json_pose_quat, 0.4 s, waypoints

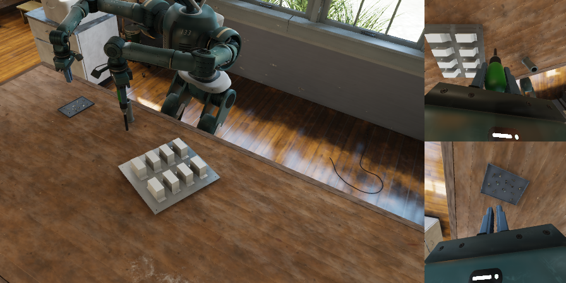R 470 -366 141, 0 0 -100, 80 60 0, 8. L 503 91 285, 0 0 -100, -42 -91 0, 35. Base. Camera 1138 1023 1091, -58 -44 -68, -65 76 5
{"right": {"position": [0.470, -0.366, 0.141], "rotation": [0.001, -0.447, -0.895, 0.002], "gripper": 0.008}, "left": {"position": [0.503, 0.091, 0.285], "rotation": [0.001, -0.977, 0.213, 0.001], "gripper": 0.035}, "base": [0.000, 0.000, 0.000]}

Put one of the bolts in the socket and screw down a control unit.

{"right": {"position": [0.503, -0.347, 0.048], "rotation": [-0.002, -0.220, -0.975, 0.000], "gripper": 0.009}, "left": {"position": [0.503, 0.091, 0.286], "gripper": 0.000}}
